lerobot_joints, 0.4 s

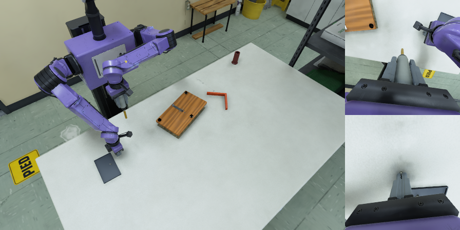R joints 128 17 15 106 -36 -37 137, 476 -225 12, 0 -1 -100, 100 -1 0, 2. L joints 113 3 90 87 -31 -112 -59, 397 -99 274, 1 1 -100, -2 -100 -1, 32. Torso joints 689. Base. Camera 1097 -345 1088, -47 38 -79, 63 78 0
{"right_j1.pos": 128.0, "right_j2.pos": 16.8, "right_j3.pos": 14.8, "right_j4.pos": 105.8, "right_j5.pos": -36.2, "right_j6.pos": -37.1, "right_j7.pos": 137.4, "right_grip.pos": 2, "left_j1.pos": 113.3, "left_j2.pos": 2.6, "left_j3.pos": 89.7, "left_j4.pos": 87.3, "left_j5.pos": -30.7, "left_j6.pos": -112.4, "left_j7.pos": -59.4, "left_grip.pos": 34, "t1.pos": 689.3, "forward.pos": 0.0, "left.pos": 0.0, "turn_left.pos": 0.0}

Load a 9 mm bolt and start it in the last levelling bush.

{"right_j1.pos": 132.3, "right_j2.pos": 26.4, "right_j3.pos": 17.1, "right_j4.pos": 110.2, "right_j5.pos": -34.9, "right_j6.pos": -38.5, "right_j7.pos": 133.1, "right_grip.pos": 4, "left_j1.pos": 114.2, "left_j2.pos": 2.3, "left_j3.pos": 89.9, "left_j4.pos": 86.5, "left_j5.pos": -29.5, "left_j6.pos": -113.1, "left_j7.pos": -59.3, "left_grip.pos": 0, "t1.pos": 689.5, "forward.pos": 0.2, "left.pos": 0.0, "turn_left.pos": 0.0}
